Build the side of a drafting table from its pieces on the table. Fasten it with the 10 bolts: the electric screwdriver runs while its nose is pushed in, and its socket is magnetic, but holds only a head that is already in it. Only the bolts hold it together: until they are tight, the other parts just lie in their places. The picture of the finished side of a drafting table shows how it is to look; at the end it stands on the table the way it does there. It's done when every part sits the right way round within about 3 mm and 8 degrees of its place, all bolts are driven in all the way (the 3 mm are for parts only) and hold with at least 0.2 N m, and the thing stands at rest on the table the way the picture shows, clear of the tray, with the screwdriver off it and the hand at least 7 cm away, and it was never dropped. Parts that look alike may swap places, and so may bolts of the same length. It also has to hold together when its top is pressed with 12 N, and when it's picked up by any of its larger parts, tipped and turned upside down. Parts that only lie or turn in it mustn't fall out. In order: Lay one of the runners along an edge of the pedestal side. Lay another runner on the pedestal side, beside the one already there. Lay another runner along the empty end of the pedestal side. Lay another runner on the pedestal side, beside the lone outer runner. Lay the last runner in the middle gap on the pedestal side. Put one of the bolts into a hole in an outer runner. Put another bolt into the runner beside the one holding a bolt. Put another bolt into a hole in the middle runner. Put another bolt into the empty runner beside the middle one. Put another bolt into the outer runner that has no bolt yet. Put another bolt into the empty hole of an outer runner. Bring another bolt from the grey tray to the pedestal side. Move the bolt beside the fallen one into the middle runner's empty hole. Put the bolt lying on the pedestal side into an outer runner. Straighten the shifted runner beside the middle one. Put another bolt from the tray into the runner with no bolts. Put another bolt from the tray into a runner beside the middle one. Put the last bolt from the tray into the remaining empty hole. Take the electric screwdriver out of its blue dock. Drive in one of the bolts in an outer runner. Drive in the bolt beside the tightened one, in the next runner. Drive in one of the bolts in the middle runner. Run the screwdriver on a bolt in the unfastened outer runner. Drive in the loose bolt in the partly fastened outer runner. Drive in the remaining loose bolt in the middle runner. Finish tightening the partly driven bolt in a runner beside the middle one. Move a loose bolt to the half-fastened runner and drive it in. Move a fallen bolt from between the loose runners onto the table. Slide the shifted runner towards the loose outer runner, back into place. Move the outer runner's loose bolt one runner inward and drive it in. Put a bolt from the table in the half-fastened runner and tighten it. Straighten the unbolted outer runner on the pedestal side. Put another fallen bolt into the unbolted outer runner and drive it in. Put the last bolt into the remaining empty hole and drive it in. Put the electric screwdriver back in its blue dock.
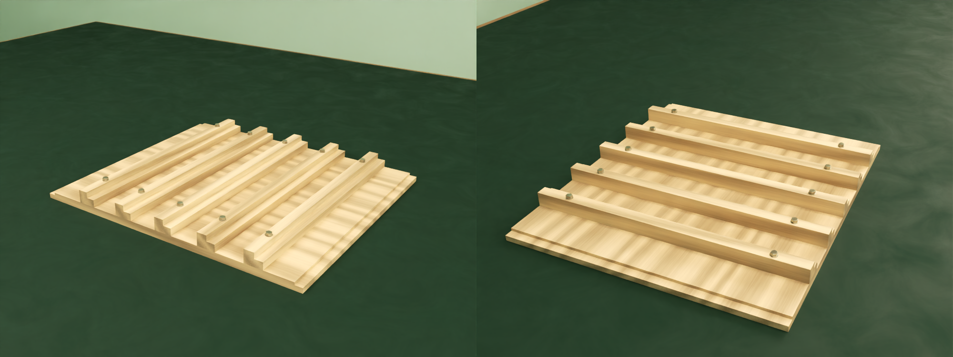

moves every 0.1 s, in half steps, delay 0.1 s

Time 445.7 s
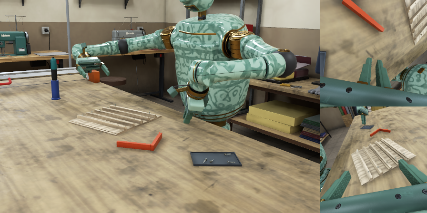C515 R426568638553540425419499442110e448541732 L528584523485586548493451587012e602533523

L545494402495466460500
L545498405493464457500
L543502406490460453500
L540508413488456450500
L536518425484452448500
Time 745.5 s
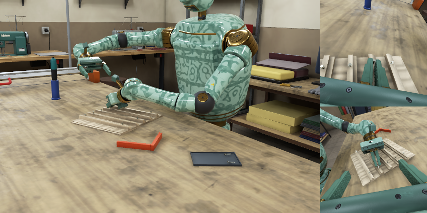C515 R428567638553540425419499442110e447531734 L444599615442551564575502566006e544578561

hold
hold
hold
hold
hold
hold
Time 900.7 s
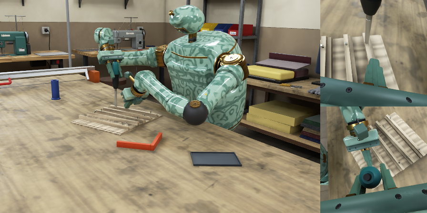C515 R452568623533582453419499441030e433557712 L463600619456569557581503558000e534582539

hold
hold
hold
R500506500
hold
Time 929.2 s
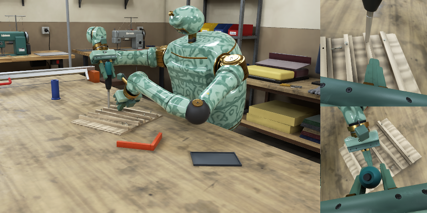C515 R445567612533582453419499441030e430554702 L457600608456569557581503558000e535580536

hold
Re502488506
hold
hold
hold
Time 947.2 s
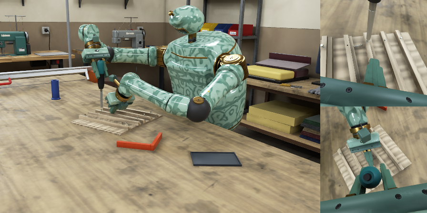C515 R439564601533582453419499441030e430548693 L450600597456569557581503558000e535578535

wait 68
R500500500
R499504498
R497508499
R497508499
R500508500
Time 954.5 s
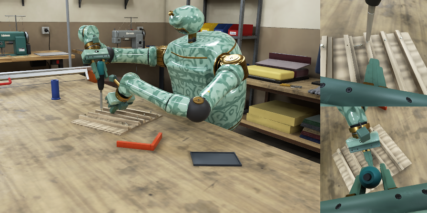C515 R439565601533582453419499441030e430549693 L450600597456569557581503558000e535578535

R500506500
R500508500
hold
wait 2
R500506500
hold
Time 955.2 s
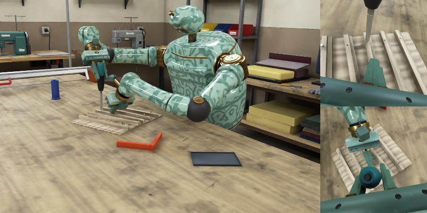C515 R439566601533582453419499441030e430550693 L450600597456569557581503558000e535578535

hold
R500506500
R500506500
hold
hold
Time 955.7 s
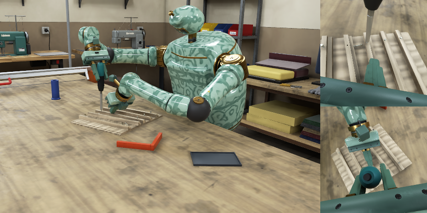C515 R439567601533582453419499441030e430550693 L450600597456569557581503558000e535578535

hold
R500506500
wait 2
R499506498
R499508498
hold
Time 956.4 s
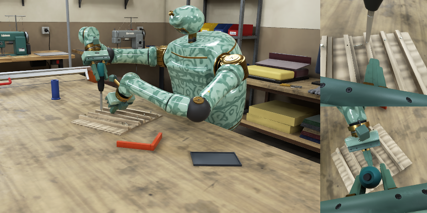C515 R439567601533582453419499441030e430550693 L450600597456570557581503558000e535578535

hold
hold
hold
hold
hold
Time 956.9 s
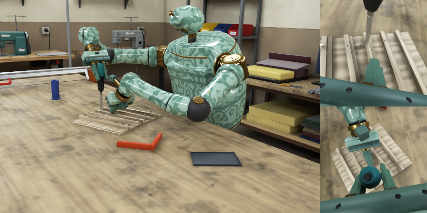C515 R439567601533582453419499441030e430550693 L450600597456569557581503558000e535578535

hold
hold
hold
hold
hold
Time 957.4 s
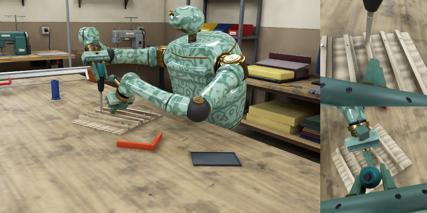C515 R439567601533582453419499441030e430550693 L450600597456570557581503558000e535578535

R500508500
hold
hold
hold
hold
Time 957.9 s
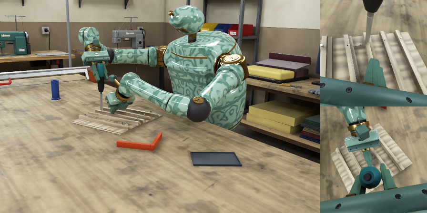C515 R439567601533582453419499441030e430550693 L450600597456570557581503558000e535578535

hold
hold
hold
hold
hold
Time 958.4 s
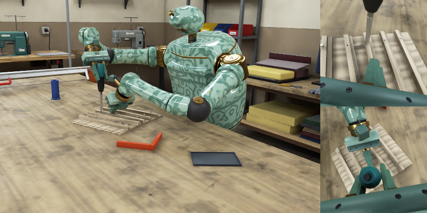C515 R439567601533582453419499441030e430550693 L450600597456569557581503558000e535578535

Re500486507
hold
hold
hold
hold
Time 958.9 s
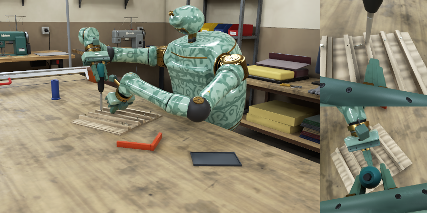C515 R439567601533582453419499441030e430548694 L450600597456570557581503558000e535578535

hold
hold
hold
hold
hold
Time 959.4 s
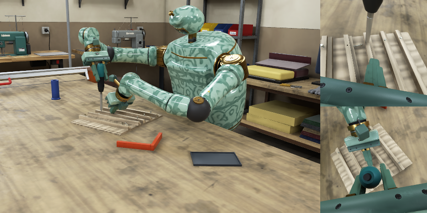C515 R439567601533582453419499441030e430548694 L450600597456570557581503558000e535578535

hold
hold
hold
hold
hold
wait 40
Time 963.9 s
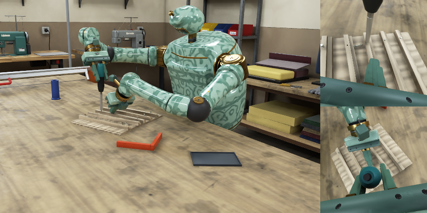C515 R439567601533582453419499441030e430548694 L450600597456570557581503558000e535578535

hold
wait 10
R500508500
hold
hold
hold
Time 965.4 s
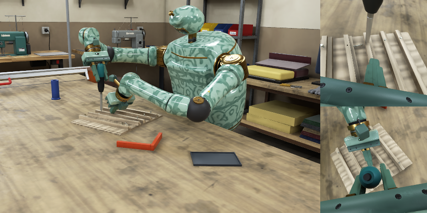C515 R439568601533582453419499441030e430549694 L450600597456570557581503558000e535578535

hold
hold
hold
hold
R500508500
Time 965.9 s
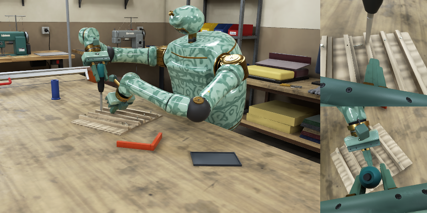C515 R439568601533582453419499441030e430549694 L450600597456570557581503558000e535578535

hold
hold
hold
hold
R497508499
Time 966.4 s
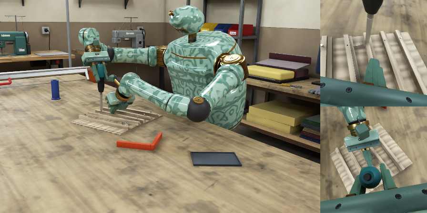C515 R439568601533582453419499441030e430549694 L450600597456570557581503558000e535578535

hold
hold
hold
hold
R500508500
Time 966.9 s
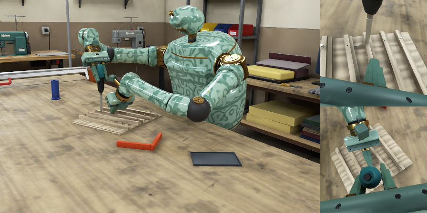C515 R439568601533582453419499441030e430549694 L450600597456570557581503558000e535578535

hold
hold
hold
hold
hold
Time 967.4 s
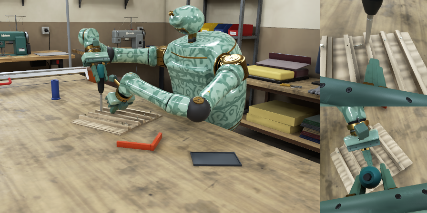C515 R439568601533582453419499441030e430549694 L450600597456570557581503558000e535578535

R500508500
hold
hold
hold
hold
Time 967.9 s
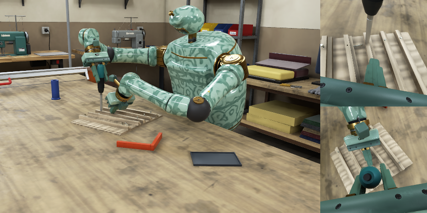C515 R439568601533582453420499441030e430549694 L450600597456570557581503558000e535578535

R499508498
hold
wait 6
R500504500
R500498500
R500488500
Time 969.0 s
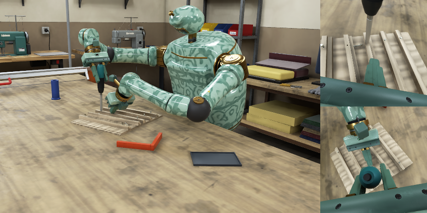C515 R439568601533582453419499441030e430549694 L450600597456570557581503558000e535578535

R500478500
R497466495 L501514502
R491466487 L502510503
R480478470 L501500502
R468488449 L501486502
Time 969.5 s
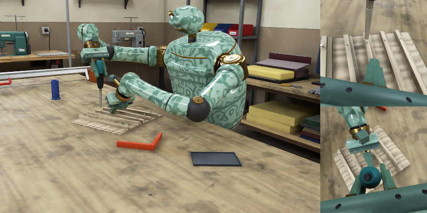C515 R438563600533582454419500441030e430545692 L450600597456570557581503558000e535578535

R461494435 L501474497500502500500
R459496429 L499468491503508501500
R463500434 L496476476506516501500
R470504448 L491488458509526503500
R479506466 L488496443513532505500
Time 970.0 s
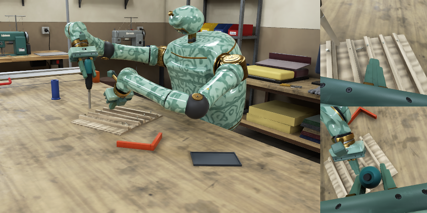C515 R428561584534582454419500441030e432540674 L449595595460569560584502554000e534574534

R492508484 L488498436516536506500
R498510497 L490498435516538506500
R499508503 L489498437516538506500
L490502442513534505500
R501500502 L493508454511528505500
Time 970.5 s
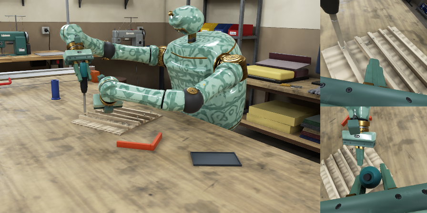C515 R425564579533582454419499442030e433541669 L445595578480558579597501524000e528569537

L497514471505518504500
L499522488
L501524497498502501500
L502522499
L501516502
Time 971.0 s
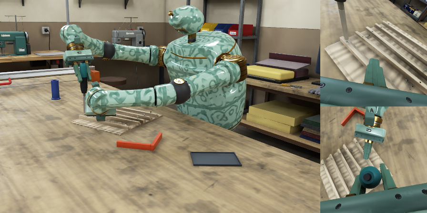C515 R425564579533582454419499441030e433541670 L444599571490552584599503511000e518564546

L501514502
L503514501
L502516499
L502518499
hold
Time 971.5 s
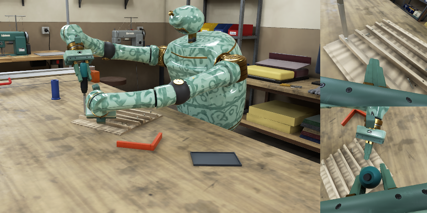C515 R425564579533582453419499441030e433541670 L444600571489552585599503510000e518565547

hold
hold
R500498500
hold
hold
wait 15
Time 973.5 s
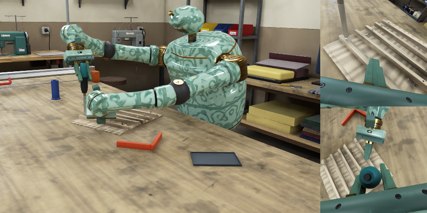C515 R426564579533582453419499441030e433541670 L444600571489551585599503510000e518565547

hold
hold
hold
hold
hold
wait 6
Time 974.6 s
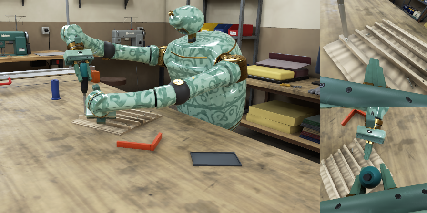C515 R426564579533582453419499441030e433541670 L444600571489551585599503510000e518565547

hold
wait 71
R500502500
R497504499
R497506499
R499508498
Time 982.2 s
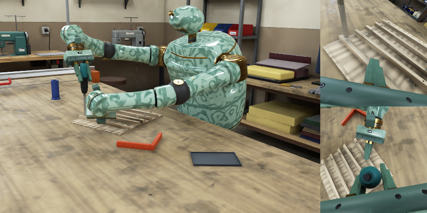C515 R425564579533582453419499442030e433541670 L444600571489551585599503510000e518565547

R500508500
R500508500
R500508500
hold
R499508498
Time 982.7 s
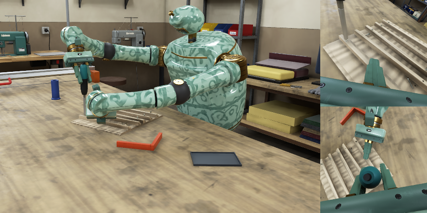C515 R425566579533582453419499441030e433542670 L444600571489551585599503510000e518565547

hold
R499508498
hold
R500506500
hold
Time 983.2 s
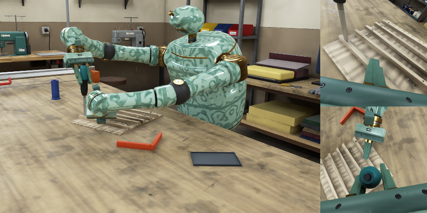C515 R425567579533582453419499441030e433542670 L444600571489551585599503510000e518565547

hold
R499508498
hold
hold
hold
